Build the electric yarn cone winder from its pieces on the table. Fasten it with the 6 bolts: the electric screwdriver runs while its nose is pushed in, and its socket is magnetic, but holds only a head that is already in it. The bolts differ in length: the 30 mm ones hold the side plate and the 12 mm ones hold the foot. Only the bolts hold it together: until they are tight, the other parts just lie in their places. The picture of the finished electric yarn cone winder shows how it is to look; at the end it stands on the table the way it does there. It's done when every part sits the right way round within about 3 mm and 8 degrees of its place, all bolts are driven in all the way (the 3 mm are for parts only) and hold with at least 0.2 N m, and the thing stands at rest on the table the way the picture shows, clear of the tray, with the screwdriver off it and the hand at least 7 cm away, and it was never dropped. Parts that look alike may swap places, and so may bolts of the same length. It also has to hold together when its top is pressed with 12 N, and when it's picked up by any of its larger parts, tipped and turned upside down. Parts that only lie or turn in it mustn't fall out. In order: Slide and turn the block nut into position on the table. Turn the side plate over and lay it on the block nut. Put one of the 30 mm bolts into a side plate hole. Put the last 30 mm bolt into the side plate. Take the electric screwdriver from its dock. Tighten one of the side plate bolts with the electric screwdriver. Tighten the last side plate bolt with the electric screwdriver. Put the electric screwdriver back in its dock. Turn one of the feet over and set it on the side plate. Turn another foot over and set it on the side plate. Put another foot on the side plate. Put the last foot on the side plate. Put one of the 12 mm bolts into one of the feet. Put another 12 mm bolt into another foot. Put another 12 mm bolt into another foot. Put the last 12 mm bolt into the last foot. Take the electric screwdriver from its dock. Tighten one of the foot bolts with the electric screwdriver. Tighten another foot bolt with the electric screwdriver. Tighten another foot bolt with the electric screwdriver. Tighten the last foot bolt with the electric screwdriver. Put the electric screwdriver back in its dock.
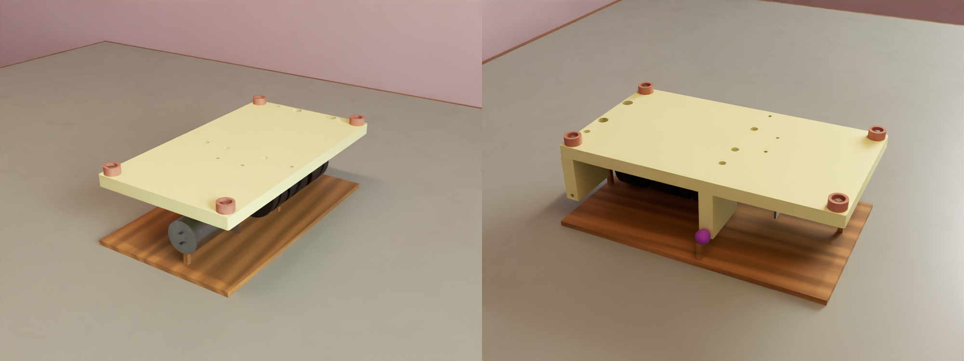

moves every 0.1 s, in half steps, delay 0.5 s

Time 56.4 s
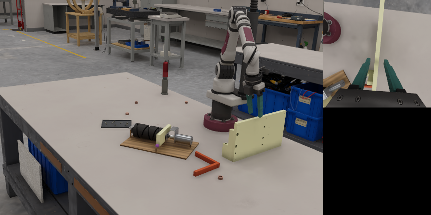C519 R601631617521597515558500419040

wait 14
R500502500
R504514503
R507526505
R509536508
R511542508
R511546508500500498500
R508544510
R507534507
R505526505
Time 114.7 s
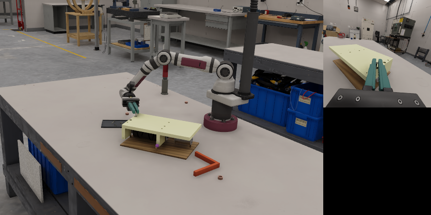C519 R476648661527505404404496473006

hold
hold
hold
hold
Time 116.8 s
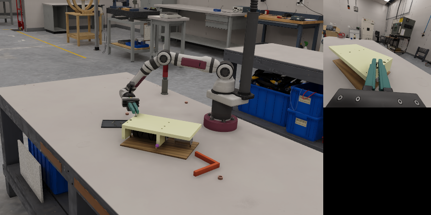C519 R476648660527505404404496473006

hold
hold
hold
R500502500
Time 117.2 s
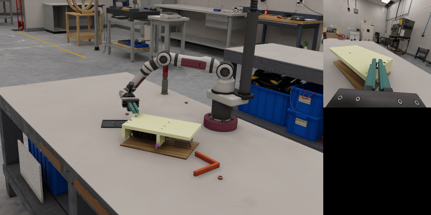C519 R476648660527503404404497473006

R500504500
R500506500
R500506500
hold
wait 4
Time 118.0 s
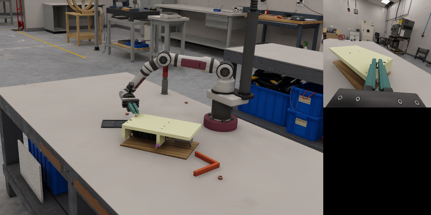C519 R476648661527503404404497473006

R500504500
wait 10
R500500500500500500500
R500498500
R500498502500500498500
R499498504501500496500
hold
hold
hold
hold
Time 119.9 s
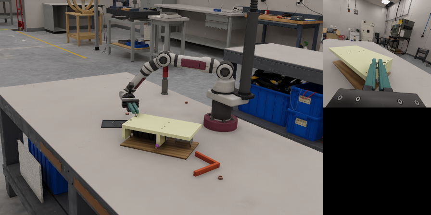C519 R476648661527503404404498473006

hold
R500502500
R500504500
R500504500
R500506500
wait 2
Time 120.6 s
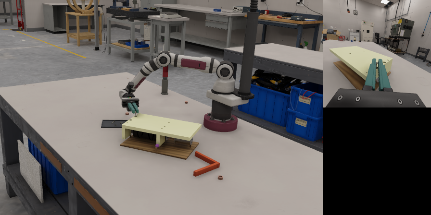C519 R476648661527502404404499473006

hold
hold
hold
hold
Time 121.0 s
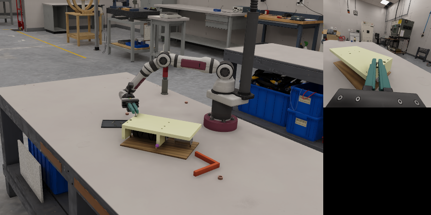C519 R475648661527502404404499473006

hold
hold
hold
hold
R500508500
hold
R502506500
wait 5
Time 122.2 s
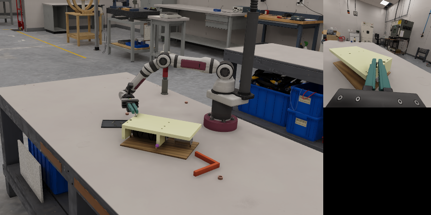C519 R475648661526501404404499474006

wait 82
R502502500
R502496500
R502488498
R500480500
R500480500
R500482500
R500488500
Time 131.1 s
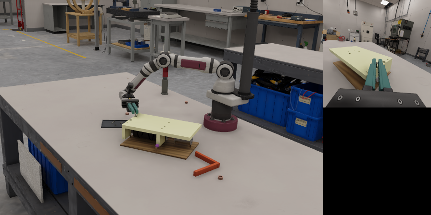C519 R475648661526502404404499474006

R500494500
hold
hold
hold
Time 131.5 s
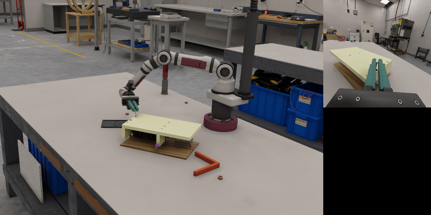C519 R476645661526503404404499474006

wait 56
R500500500499500504500
R502500498500500510500
R502500498502498513500
R502500498502498513500
R500504500500500510500
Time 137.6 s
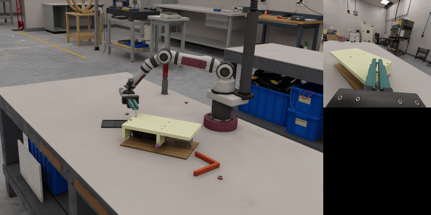C519 R476643661527502404404499473006

R500508500501500508500
R500512498
R500514498
R500514498
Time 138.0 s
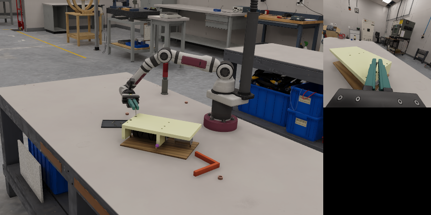C519 R476644661527505404404491473006

R500512500
hold
hold
hold
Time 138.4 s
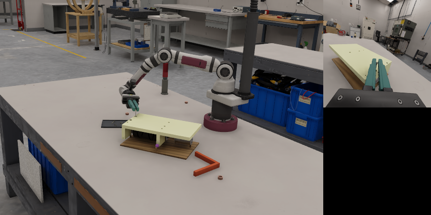C519 R476646660527506404405489472006

hold
hold
hold
hold
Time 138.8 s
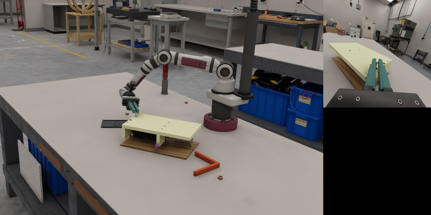C519 R476647660527506404405489473006

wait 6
R500502502498500500500
hold
R500502502498500500500
hold
hold
hold
hold
hold
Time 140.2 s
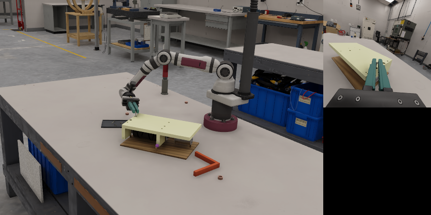C519 R476647661527505404405489473006

R502500498500500498500
hold
hold
hold
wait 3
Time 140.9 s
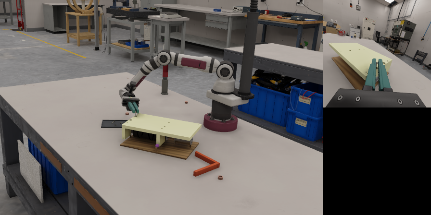C519 R476648661527505404404489473006

R498500502
R498500502498500500500
hold
R500500500498500500500
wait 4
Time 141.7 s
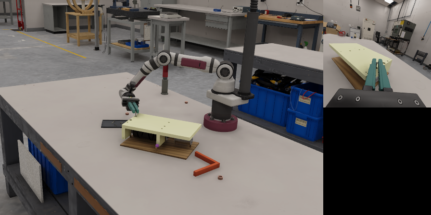C519 R476648661527504404404489473006

hold
R500502500
hold
hold
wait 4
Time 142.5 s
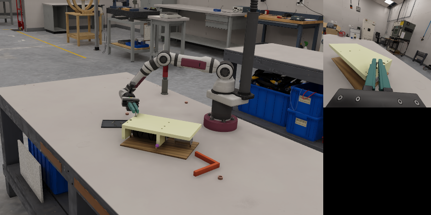C519 R476648661527504404404489473006

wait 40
R500502500
R500504500
hold
R500504500
hold
R500504500
hold
R500502500
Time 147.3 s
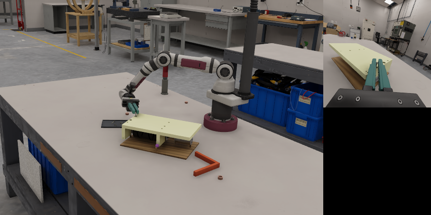C519 R476648661527504404404489473006

hold
hold
hold
hold
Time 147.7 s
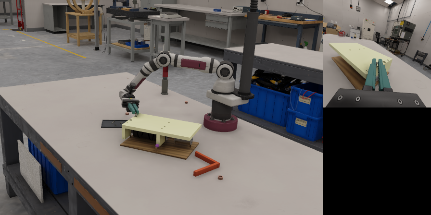C519 R476649661527504404404489473006

hold
R500502500
hold
R500504500
R500504500
R500504500
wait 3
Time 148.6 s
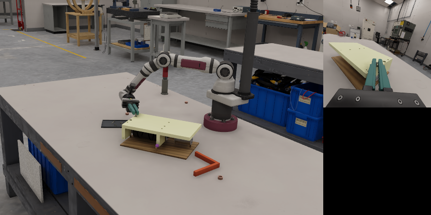C519 R476649661527504404404489473006

hold
hold
hold
hold
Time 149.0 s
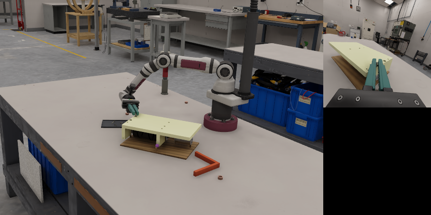C519 R476650661527504404404489473006

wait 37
R500500498500500500515
R500500498500500500512
R500500500
hold
hold
hold
hold
hold
hold
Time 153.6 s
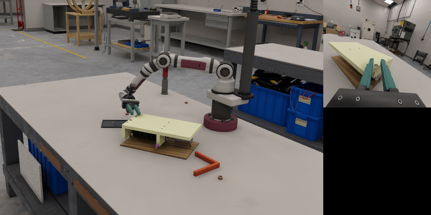C519 R476650661527504404404489473018

hold
hold
hold
R500494500
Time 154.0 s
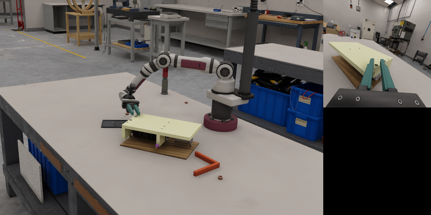C519 R476650661527504404404489473018

R502482500502498502500
R504472501503496507500
R506468501506494513500
R508472501507490519500
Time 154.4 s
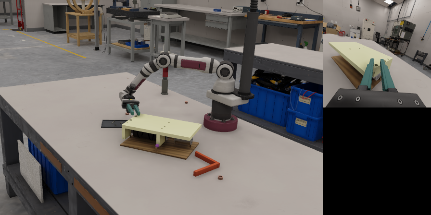C519 R476650661527504404404489473018

R511476504508486526500
R513484506511484530493
R513490508510482532500
R511494508510482532500
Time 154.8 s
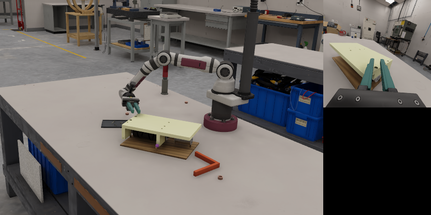C519 R476646661528506404405487471018

R508498510510480532500
R508500514510480532500
R505502515508480532500
R503502515508478532500
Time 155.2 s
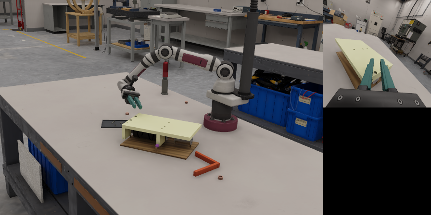C519 R479642662535519408413471461018

R501504516508478532500
R499506518508478532500
R496508520509478530500
R494510521509476530500
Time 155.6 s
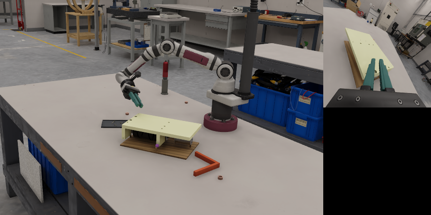C519 R481641664541534415427456447011

R494510521509476530500
R492512523509476530500
R491512525509474530500
R488512524509474528500
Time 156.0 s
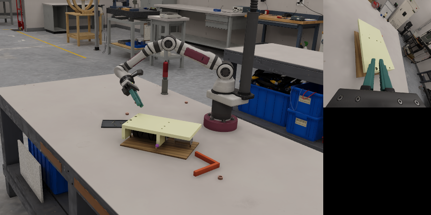C519 R481642668544548424448445435011

R486514524507474528500
R483516525507474528500
R483516525509472528500
R481516525510472526500
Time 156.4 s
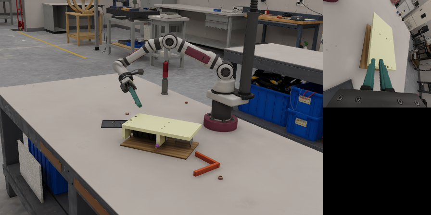C519 R479645673544562435473440424011

R479518525508472526500
R475518524508472526500
R475518526510472526500
R473518526510472526500
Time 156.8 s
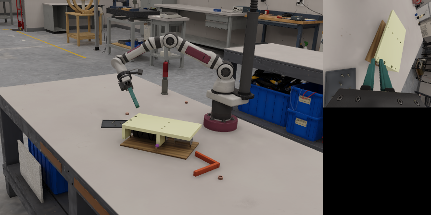C519 R476648678541574447500442419011

R471518525508470524500
R469520525510470524500
R469522525510470524500
R467522523510470524500
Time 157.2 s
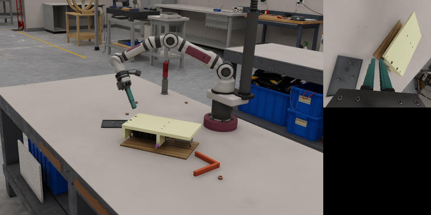C519 R472651683537584459527449418011

R466520522510470522500
R465520524510470522500
R467522525510468522500
R466522522510468522500
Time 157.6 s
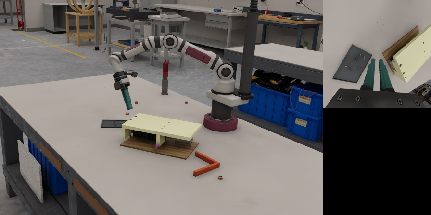C519 R466655688529592472552461424011

R464520522513468521500
R464522520513470521500
R464528518511470518500
R469532517509474516500
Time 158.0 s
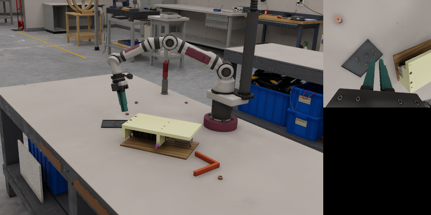C519 R459660693519597484573475436011

R476534512508480514500
R482534507506488509500
R489532504503494505500
R496524501
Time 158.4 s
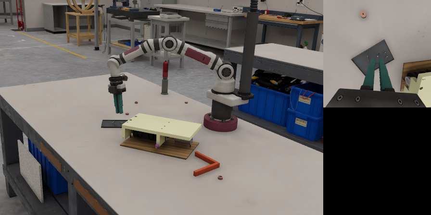C519 R452665698508600494588491453011

hold
R500502500500500502500
hold
hold
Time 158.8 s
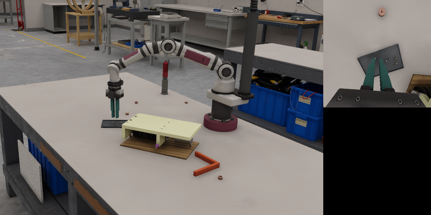C519 R447672700501600500594499465011

hold
hold
hold
hold
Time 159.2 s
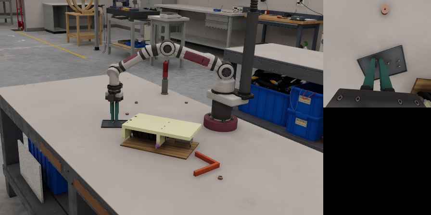C519 R447674700500600500594500465011

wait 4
R500504500
R498508502
R498508502
R498508500
R500506500
hold
hold
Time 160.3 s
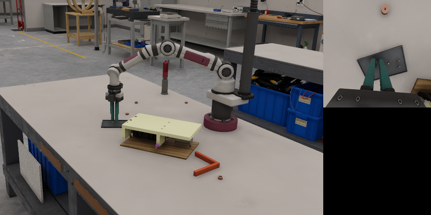C519 R447675700500600500594500465011

hold
hold
R500500500500500500489
hold
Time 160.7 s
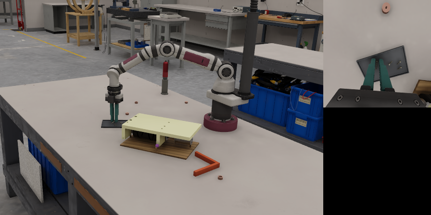C519 R447676700500600500594500465011

hold
hold
hold
hold
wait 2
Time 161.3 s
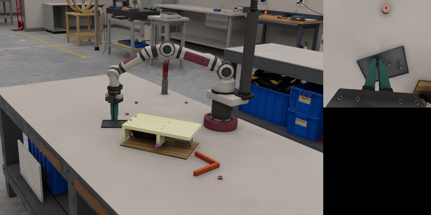C519 R447676700500600500594500465006

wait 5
R500498500
R500486500
R500470498500502498500
R503458494497508495500
R506454489495514493500
R511458486492522488500
R513462482490526486500
R514466478487530483500
R515470474487532483500
